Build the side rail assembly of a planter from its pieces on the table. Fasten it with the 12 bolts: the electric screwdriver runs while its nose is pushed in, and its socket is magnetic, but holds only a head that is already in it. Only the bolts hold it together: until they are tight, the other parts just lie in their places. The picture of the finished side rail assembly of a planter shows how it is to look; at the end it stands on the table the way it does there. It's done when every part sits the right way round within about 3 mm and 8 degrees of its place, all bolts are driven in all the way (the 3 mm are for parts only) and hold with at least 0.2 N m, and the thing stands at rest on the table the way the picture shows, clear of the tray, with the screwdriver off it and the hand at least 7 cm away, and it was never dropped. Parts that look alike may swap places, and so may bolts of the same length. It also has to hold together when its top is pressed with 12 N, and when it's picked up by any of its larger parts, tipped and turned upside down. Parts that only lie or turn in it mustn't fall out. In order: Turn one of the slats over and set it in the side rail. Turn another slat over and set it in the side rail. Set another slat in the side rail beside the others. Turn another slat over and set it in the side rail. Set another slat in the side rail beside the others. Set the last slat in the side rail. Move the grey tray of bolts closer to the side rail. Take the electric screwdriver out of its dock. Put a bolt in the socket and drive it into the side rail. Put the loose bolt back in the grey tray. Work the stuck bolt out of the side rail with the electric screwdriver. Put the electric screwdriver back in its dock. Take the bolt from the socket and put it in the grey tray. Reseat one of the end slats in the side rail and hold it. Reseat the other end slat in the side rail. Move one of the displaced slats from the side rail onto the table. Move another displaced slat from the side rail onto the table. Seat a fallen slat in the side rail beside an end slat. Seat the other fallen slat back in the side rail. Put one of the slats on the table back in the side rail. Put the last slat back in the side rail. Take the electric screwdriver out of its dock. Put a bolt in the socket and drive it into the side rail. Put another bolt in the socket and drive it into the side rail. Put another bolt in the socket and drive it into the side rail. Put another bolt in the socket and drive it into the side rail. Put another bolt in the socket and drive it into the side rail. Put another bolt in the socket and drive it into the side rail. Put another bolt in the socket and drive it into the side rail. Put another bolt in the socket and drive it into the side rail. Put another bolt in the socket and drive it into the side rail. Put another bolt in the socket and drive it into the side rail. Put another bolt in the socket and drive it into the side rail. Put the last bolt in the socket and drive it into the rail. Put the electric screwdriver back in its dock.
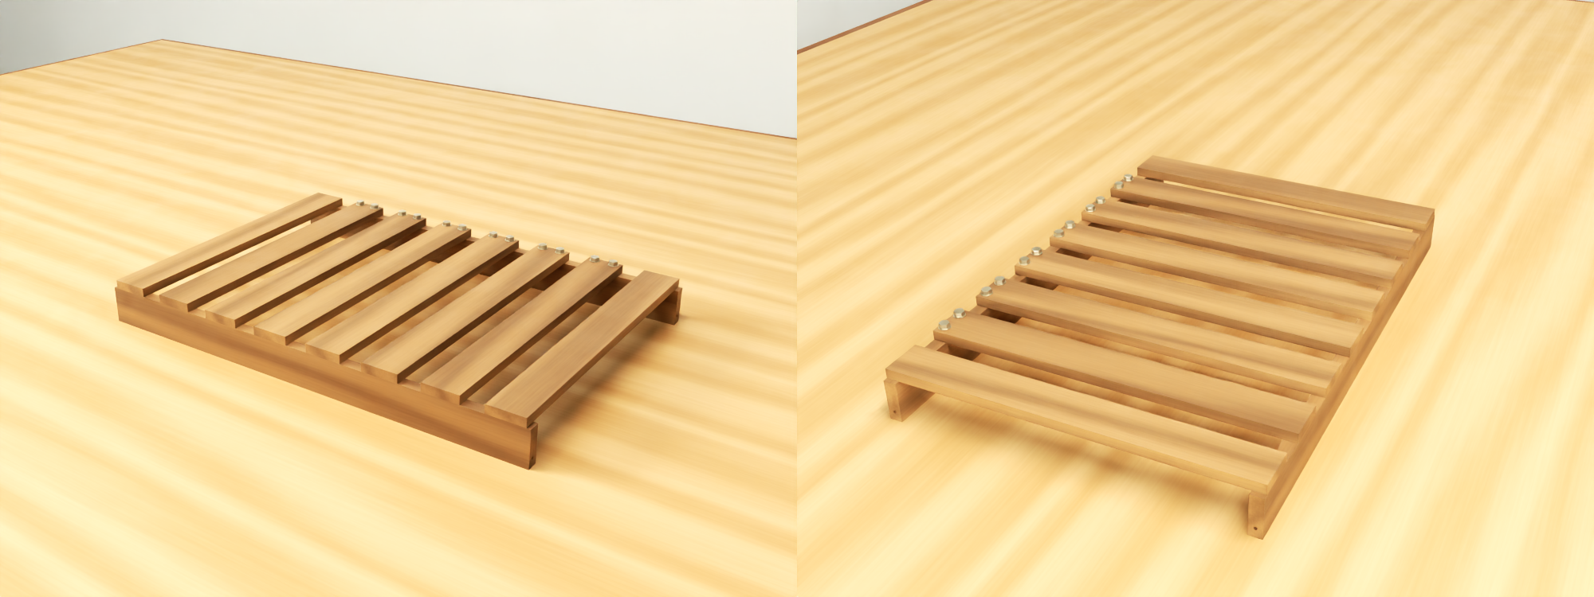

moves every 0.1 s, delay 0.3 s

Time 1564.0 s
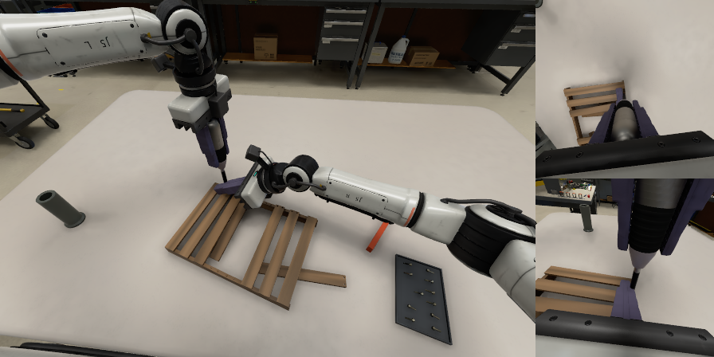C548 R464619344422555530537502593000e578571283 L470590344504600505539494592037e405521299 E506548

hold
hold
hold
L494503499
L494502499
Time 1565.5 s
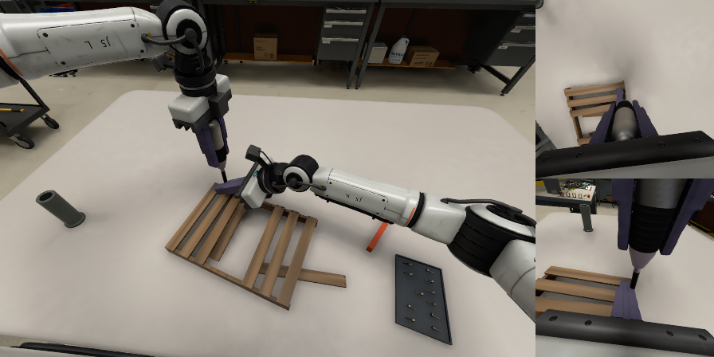C548 R464619344422555530537502593000e578571283 L470590344503600505539494592037e406521299 E506548

hold
hold
hold
hold
R521525513 L495502500507500498500
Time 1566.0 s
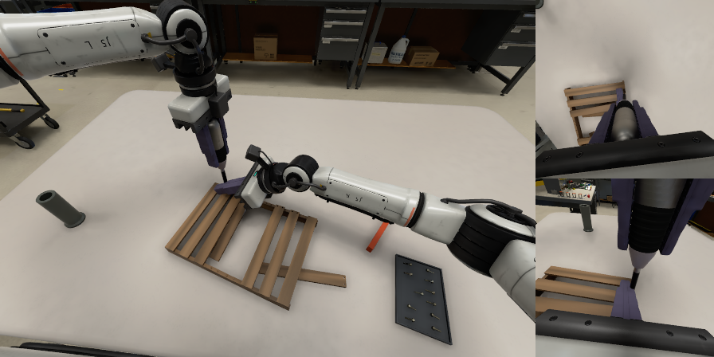C548 R464619344422555530537502593000e578571283 L470590344503600505539494592037e406521299 E506548

R520524512 L495502501506500498500
R520523511 L495502502505500498500
R519522510 L496502502504500499500
R519520509 L496502503504500499500
R518518508 L495500504504500499500
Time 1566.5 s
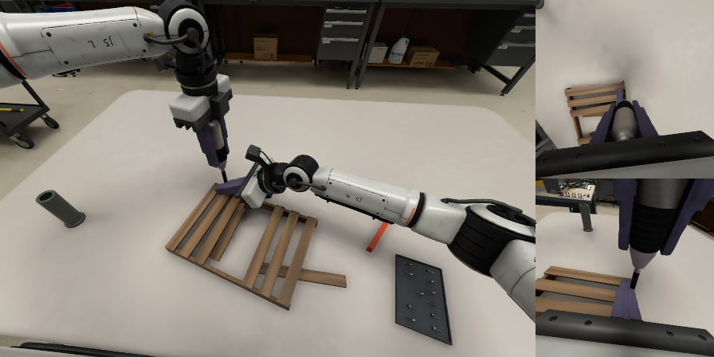C548 R465619344423556530537502593000e578571283 L470590345503600504539495592037e406521299 E506548

R517516507 L495500505504500499500
R516514506 L495500505503499500500
R516513505 L496500506503499501500
R515512504 L496501506502499501500
R514511503 L496500507501500501500
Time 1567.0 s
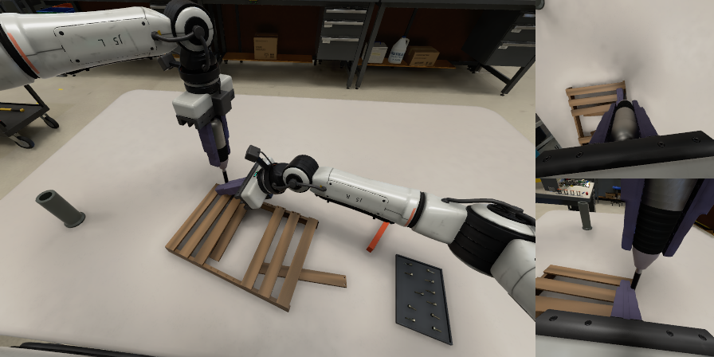C548 R465620343424557531538502592000e578571283 L471590345502600500540499592036e409522300 E506548

R514510502 L497500507501500502500
R512509500 L497500507
L496500506500499503500
L496500505
R508510498
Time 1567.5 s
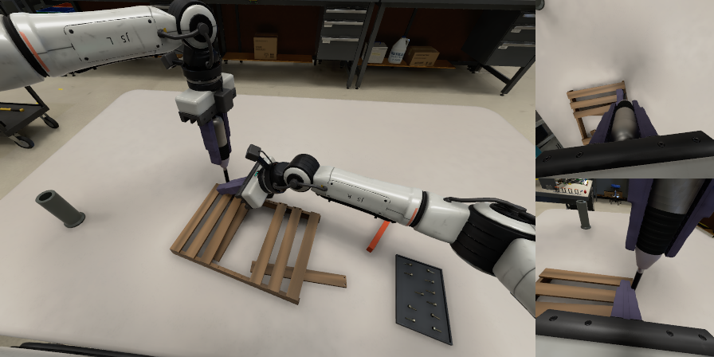C548 R466619344425558531539501592000e579570283 L472590347502600498540501592036e411522301 E506548

hold
hold
hold
hold
hold
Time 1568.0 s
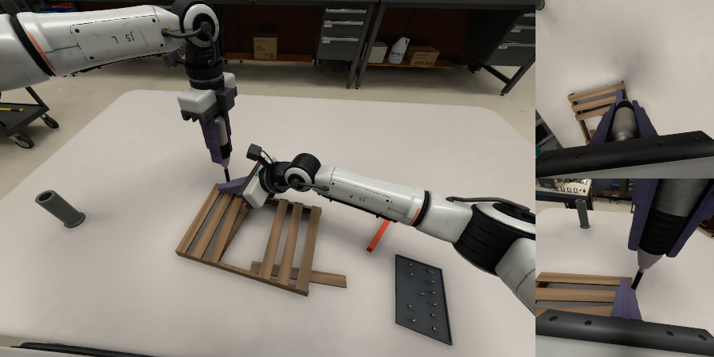C548 R467619344425558532540501592000e580570283 L472590347501600498539502592036e413522302 E506548

hold
hold
hold
R506510498
hold
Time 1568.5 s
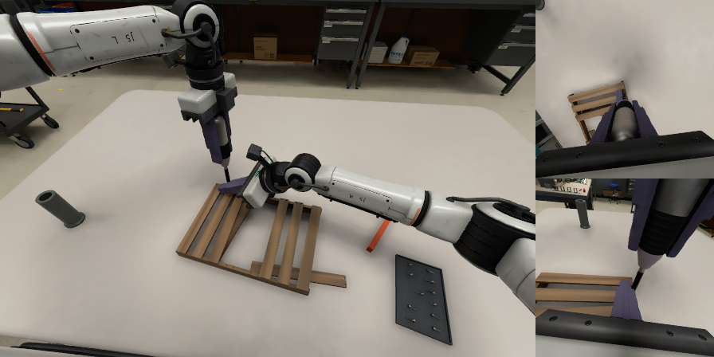C548 R467619344425558532540501592000e580570283 L472590347502600498539502592036e412522302 E506548

hold
hold
hold
hold
hold
